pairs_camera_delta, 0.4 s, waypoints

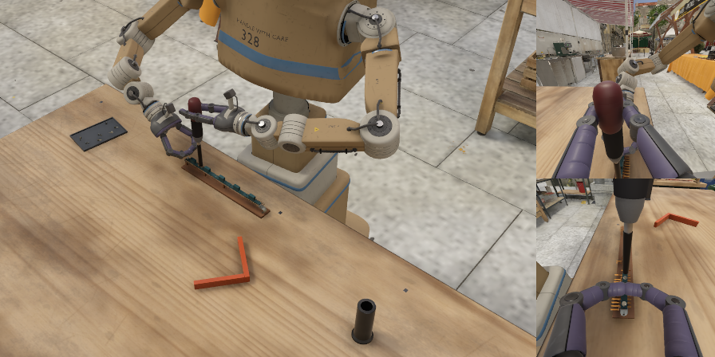R -216 -66 1753, 65 75 -10, -67 50 -55, 0, tips 0 -7 129, 0 4 129. L -187 -190 1638, -80 -33 51, 60 -55 58, 13, tips 0 -8 150, 0 -37 157. Base. Camera 1178, -1 -74 -67

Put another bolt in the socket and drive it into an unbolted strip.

R: position x=+0 y=+0 z=+0 thumb thumb_x=+0 thumb_y=+1 thumb_z=-1 index index_x=+0 index_y=-3 index_z=-3 | L: position x=-3 y=+0 z=+1 rotation rx=-0.2 ry=-6.9 rz=-6.3 grip=-13 thumb thumb_x=+5 thumb_y=-49 thumb_z=-40 index index_x=-5 index_y=+63 index_z=-17 | base forward=+0 left=+0 turn_left=+0.0
